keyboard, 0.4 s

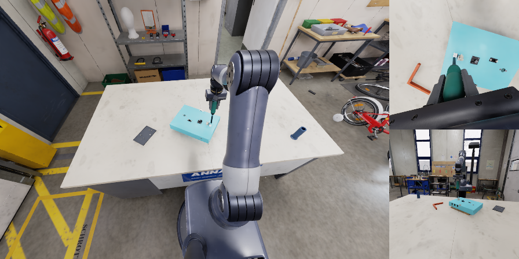R 117 559 573, 0 100 -1, -99 0 -11, 31. Base. Head -6 54. Camera 801, 0 81 59, 100 0 0

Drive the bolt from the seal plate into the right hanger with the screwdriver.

> a3 f8 s2 x30
